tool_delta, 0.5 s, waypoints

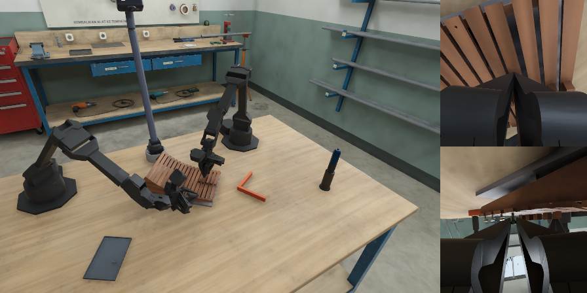R -68 698 721, 71 39 58, -63 -2 78, 6. L -42 703 846, -13 96 -23, 88 0 -48, 0. Camera 751, 2 54 84, 100 -4 0

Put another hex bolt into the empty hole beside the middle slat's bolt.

R503501501500501500495 L500500500
